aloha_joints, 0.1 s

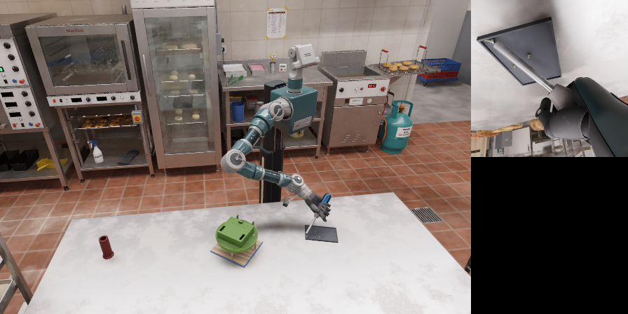R joints 28 66 -74 119 -19 -35 -58, 499 -190 100, 100 -1 -1, 0 52 -85, 0, tips 35 63 103, 20 36 69, 6 34 69, -9 31 65, -21 29 63. Torso joints 731. Base. Camera 1152 -1187 1069, -70 51 -50, 60 80 -2
[0.496, 1.148, -1.291, 2.078, -0.340, -0.603, -1.016, 0.00, 0.035, 0.063, 0.103, 0.020, 0.036, 0.069, 0.006, 0.034, 0.069, -0.009, 0.031, 0.065, -0.021, 0.029, 0.063, 0.731, 0.000, 0.000, 0.000]

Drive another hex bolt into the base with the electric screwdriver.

[0.608, 1.164, -1.408, 2.082, -0.170, -0.554, -1.235, 0.00, 0.034, 0.065, 0.102, 0.021, 0.045, 0.055, 0.005, 0.047, 0.059, -0.011, 0.044, 0.054, -0.021, 0.039, 0.047, 0.732, 0.000, 0.000, 0.000]
